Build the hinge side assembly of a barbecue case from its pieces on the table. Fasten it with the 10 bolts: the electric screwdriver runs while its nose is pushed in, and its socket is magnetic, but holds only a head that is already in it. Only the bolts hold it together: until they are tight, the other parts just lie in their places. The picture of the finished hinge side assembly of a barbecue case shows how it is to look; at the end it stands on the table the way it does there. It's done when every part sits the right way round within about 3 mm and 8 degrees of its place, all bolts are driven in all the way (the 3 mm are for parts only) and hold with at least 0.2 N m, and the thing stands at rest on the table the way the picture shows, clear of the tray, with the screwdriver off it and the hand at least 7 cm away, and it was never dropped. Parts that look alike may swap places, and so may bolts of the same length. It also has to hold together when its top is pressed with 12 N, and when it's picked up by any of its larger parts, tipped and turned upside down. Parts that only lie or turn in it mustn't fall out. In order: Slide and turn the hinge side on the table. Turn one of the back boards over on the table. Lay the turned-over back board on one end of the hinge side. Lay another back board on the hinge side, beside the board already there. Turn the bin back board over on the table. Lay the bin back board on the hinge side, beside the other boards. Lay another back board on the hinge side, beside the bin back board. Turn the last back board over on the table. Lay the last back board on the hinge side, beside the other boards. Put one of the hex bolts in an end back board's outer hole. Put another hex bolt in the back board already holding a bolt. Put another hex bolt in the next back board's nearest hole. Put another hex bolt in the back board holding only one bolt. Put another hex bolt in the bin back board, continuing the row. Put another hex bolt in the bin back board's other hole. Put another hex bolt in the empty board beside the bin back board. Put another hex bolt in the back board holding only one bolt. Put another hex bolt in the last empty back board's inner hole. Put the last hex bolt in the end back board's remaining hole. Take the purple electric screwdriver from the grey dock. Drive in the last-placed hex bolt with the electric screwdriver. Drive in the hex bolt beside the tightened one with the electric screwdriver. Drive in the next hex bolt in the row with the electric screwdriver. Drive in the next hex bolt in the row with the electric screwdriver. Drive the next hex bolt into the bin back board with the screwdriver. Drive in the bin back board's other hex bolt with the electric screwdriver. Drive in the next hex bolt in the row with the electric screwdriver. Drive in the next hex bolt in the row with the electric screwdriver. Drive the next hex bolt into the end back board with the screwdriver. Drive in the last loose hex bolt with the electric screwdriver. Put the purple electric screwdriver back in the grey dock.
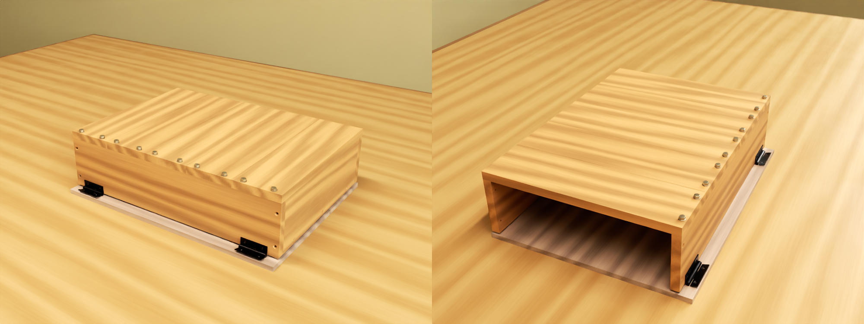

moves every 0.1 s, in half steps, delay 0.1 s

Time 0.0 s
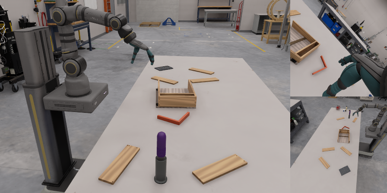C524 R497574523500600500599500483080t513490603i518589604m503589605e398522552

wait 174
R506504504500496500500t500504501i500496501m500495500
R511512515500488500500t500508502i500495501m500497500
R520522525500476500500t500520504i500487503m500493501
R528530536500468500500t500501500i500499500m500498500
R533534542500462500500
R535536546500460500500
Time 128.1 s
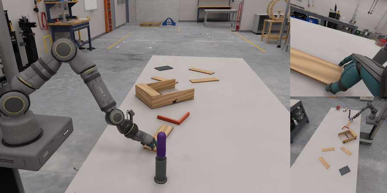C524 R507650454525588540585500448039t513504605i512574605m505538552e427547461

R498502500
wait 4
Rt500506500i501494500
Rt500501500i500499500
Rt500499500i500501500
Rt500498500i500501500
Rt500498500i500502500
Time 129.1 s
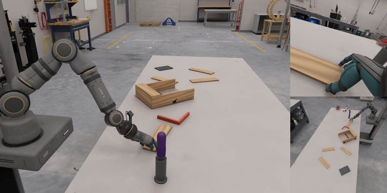C524 R506650454524588541586500449041t513503605i512576605m505538552e427548461

Rt500497500i500503500
Rt500492500i500508500m500499503
Rt500493500m500500505
Rm500500505
Rm500500505
Rm500500504
Rm500499504
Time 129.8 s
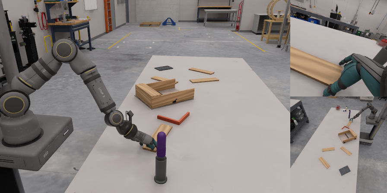C524 R506650454524588541586500449054t513494605i512585605m505538558e427548461

R500492500
R500472500
R502454500m500500501
R502444498
R500446498
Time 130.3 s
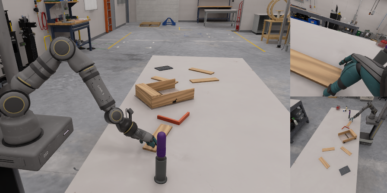C524 R506646455524588541586500449054t513494605i512584605m505537562e425545460

R500452498
R500464498
R500480498
hold
hold
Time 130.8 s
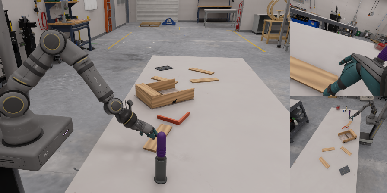C524 R506637454525588541586500449054t513494605i512584605m505537562e420538456

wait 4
Rt500499500i501501500m500500505
Rt500498499i503502499m499503519
Rt500497499i504504499m498522536
Rt500496499i504504499m498542536
Rm499549523
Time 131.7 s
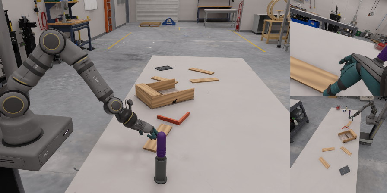C524 R506637454524588541586500449062t513492604i516587604m504545590e420538456

Rm500531508
Rm500516501
Rm500507500
hold
R500500500500500502500t500502501i500494502m500498500
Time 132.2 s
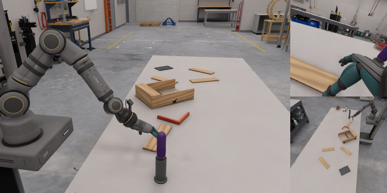C524 R506637454524588541586500449080t513489603i517589604m503588605e420538456

R509498515494500506500t500505501i500494501m500495500
R518498533485498509500
R528496556475496512500i500499500m500499500
R534498568467496516500t500510502i500495501m500498500
R539496575465496518500t500517503i500489502m500495500
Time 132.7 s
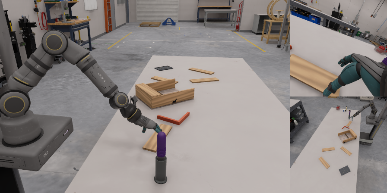C524 R510637461518593532587500450077t513494604i517584605m503585605e420540459

R539496577465496520500t500518503i500487502m500494501
R536496570469496518500t500494499i500505499m500501500
R532498562471496516500
R525498548477498513500
R519500539481498511500
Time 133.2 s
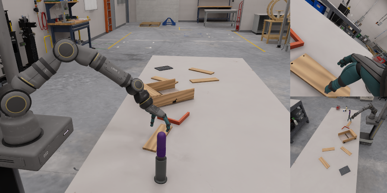C524 R518637476503600507588501453071t513498606i517582606m503583606e424549468

R513498523t500498499
R505500510494498502500
hold
hold
hold
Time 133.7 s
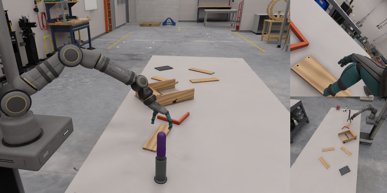C524 R519637480500600500589500454076t513495605i517584605m503584605e427554471

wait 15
R498512500500498500500
R494532502500494500500
R492548501500490500500
R492552501502490500500
R494546500502492500500
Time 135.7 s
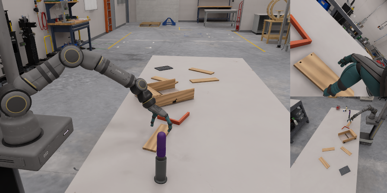C524 R519642480500600500590500456076t513495604i517584605m503584605e427556472

R496540498
R498526498
hold
hold
hold
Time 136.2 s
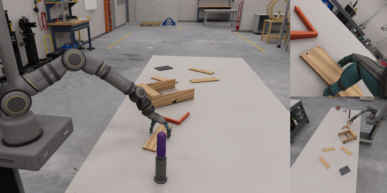C524 R518650481500600501591501459076t513495604i517584605m503584605e429559473

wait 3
R500500498
R500504498
R500506498
R500506498
R500504498
R498506498
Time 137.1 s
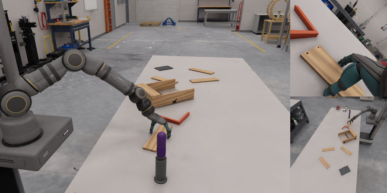C524 R518651481500600501591500459076t513495604i517584605m503584605e429560473

R500498498
hold
R500498498
hold
hold
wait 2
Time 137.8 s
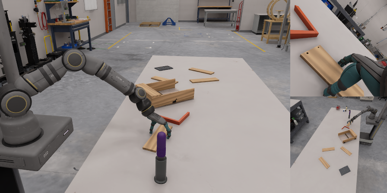C524 R518651481500600501591500459076t513495604i517584605m503584605e429560473

Rt500505500i500495500m500495500
Rt500511500i500490500m500490500
R502498498t500512500i500489500m500488500
Rt500502500i501500500m500499500
Rt500507500i500496500m500499500
Rt500517500i500491501m500497500
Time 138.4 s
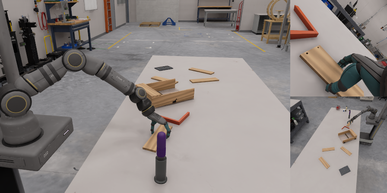C524 R518651481500600501591501459061t513503605i518576606m503576605e429560473

Rt501522499i500486500m500493500
hold
Rt501521497i500484499m500491499
R500492498
R500472498
R500452498i499486499m500493499
R500442498t501522498
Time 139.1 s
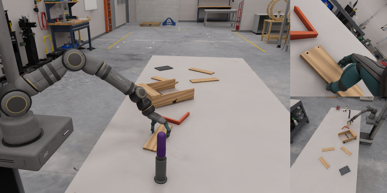C524 R518649481500600501591501459056t513505605i518574606m503575605e429559473

R498452498498500502500
R498472498
hold
hold
hold
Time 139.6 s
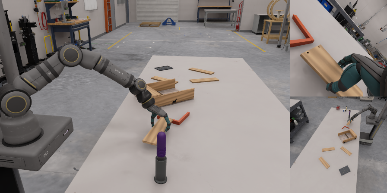C524 R518641481499600500591501459056t513505605i517574605m503575605e427554471

R500498498
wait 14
R500494500
R498474506500496500500
R495448516500490500500
R492420526500484500500
R488406533500478500500
R485402543500472500500
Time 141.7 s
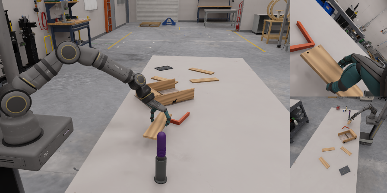C524 R517633483499600500593501464056t513505605i517574605m503575605e425550469

R485410551500466500500
R482438559500462500500
R482466563498458500500
R480486567498456502500
R480494567498456502500
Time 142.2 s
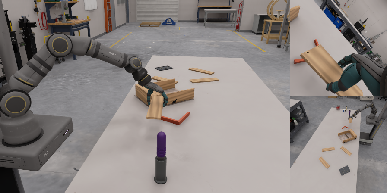C524 R514617495500600499599500490056t513505605i517574605m503575605e420542465

R480496565500458500500
R480498563500458500500
R480498559500462500500
R483498553500464500500
R485498547500470500500
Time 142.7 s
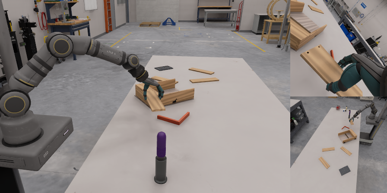C524 R509616510500600497597501523056t513505605i517574605m503575605e421542464

R488498537500476500500
R493498522500484502500
hold
R500498500
hold
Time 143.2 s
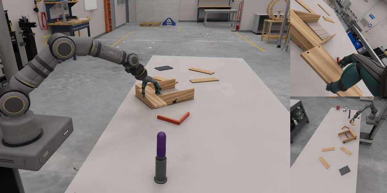C524 R507616518500600497592501539056t513505605i517574605m503575605e422544464

hold
hold
hold
B500506500
B500517500
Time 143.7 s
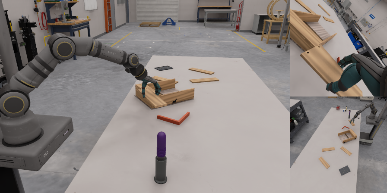C524 R506616518500600497592502539056t513505605i517574605m503575605e422544464

B500530500
B500541500
B500551500
B500559500
B500564500
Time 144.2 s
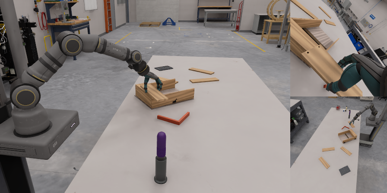C524 R510616537500600497592501539056t513505605i517574605m503575605e425544480

B500567500
B500568501
B500567501
B500562500
B500555500
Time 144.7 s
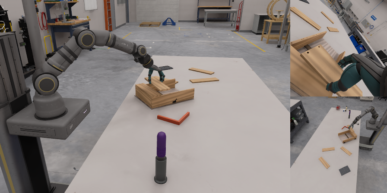C524 R516616572500600497592502540056t513505605i517574605m503575605e431544514

B500547500
B500536500
B500524500
B500512500
hold
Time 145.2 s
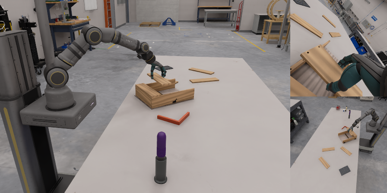C524 R519616591500600497592502540056t513505605i517574605m503575605e435544535

hold
hold
hold
hold
hold
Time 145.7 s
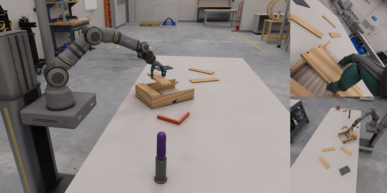C524 R519616591500600497592502540056t513505605i517574605m503575605e435544536

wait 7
R500512498
R500530498
R498542496
R498540496
R498528496
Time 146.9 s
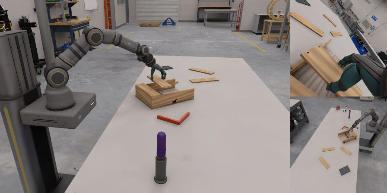C524 R519621591500600497592502540056t513505605i517574605m503575605e436545537

hold
R500502498
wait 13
R500500498
R498514498500500498500
R498528498i500486499
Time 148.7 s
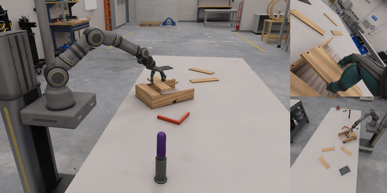C524 R519624591500600497592501540056t513505605i517574605m503575605e436546538

R496534498
R496528496
R496516496
R498506498500502498500
hold
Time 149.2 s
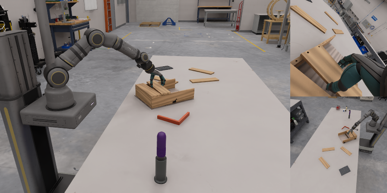C524 R518631591501600497592501540056t513505605i518574605m503575605e437548539

R500498498
R500496498500500500500
hold
R500498498
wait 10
R500496498504500502500
R500494498
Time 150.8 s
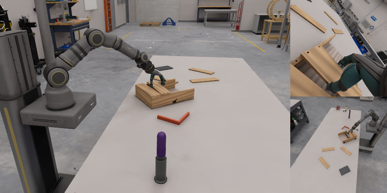C524 R518631591501600497592500539056t513505605i518574605m503575605e436548540

R498496498504500502500
R496502500
hold
R498504498
R500502496
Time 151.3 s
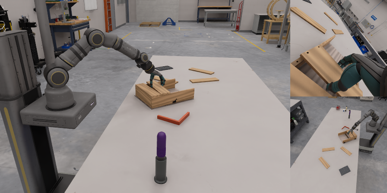C524 R518631591500600499592501539056t513505605i518574605m503575605e437547539

hold
R502500494
hold
R502498494
hold
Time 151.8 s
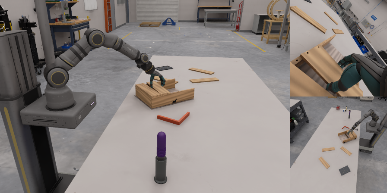C524 R518631590500600499592501539056t513505605i518574605m503575605e437548539

hold
hold
R500498500
hold
R498498500
hold
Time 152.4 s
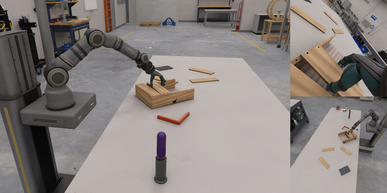C524 R518631590500600499592501539056t513505605i518574605m503575605e437548539

hold
hold
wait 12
R500498498502500500500
R498500500504498502500
R498500502506498502500
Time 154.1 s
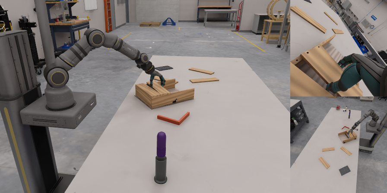C524 R518631590500600499592501539056t513505605i518574605m503575605e437547539

R498500500
R500500498
hold
R500500496
R502500494
hold
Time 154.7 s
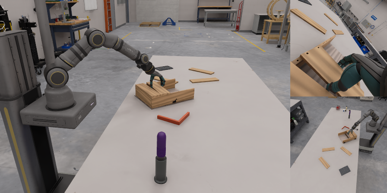C524 R518631590499600501592501540056t513505605i517574605m503574605e438547537

hold
R500500498
hold
R500500500
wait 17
R498500502504500502500
R498500502506500502500
R498500500506500502500
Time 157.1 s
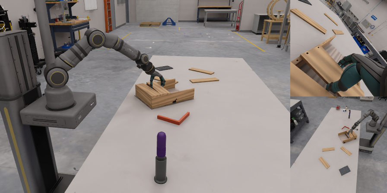C524 R518632590498600502592501540056t513505605i518574605m503574605e438548537

R500500498
R500500496
R502502494
hold
R502502494
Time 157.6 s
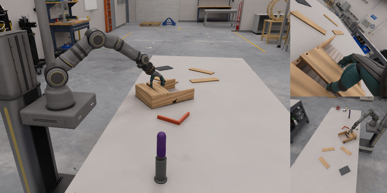C524 R518632590497600504592501540056t513505605i518574605m503575605e439547536

hold
R500500496
R500500498
R500500500
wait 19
Rt502524497i500484500m500493500
R500502498502500502500t502525497
R502502498t501515499i500490500m500496500
R502502500t500502500i500498500m500499500
